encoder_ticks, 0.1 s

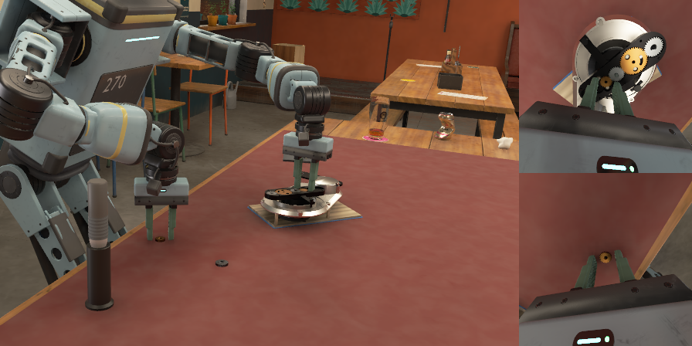R joints 88 64 -94 125 64 -74 125, 358 -286 16, 0 0 -100, -87 -50 0, 34. L joints 105 -1 -93 48 85 -81 -48, 602 1 84, 0 0 -100, -99 15 0, 26. Torso joints 425. Base. Camera 907 -1388 532, -28 92 -29, 95 31 6
3054,2779,974,3472,2775,1203,3471,34,3242,2035,990,2600,3010,1122,1500,26,425,0,0,2048

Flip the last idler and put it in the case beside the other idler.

3051,2778,973,3469,2773,1206,3471,34,3241,2035,990,2600,3009,1124,1500,27,425,0,0,2048
